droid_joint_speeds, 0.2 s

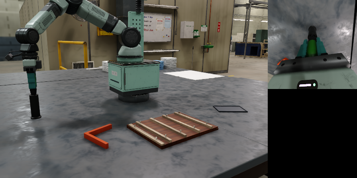R joints 107 56 38 87 -40 52 -133, 65 -578 160, 0 0 -100, -98 21 0, 29. Camera 1164 -663 371, -85 48 -22, 50 87 0

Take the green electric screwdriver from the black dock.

[0.08, -0.28, 0.15, -0.05, 0.20, 0.31, -0.13, 1.00]
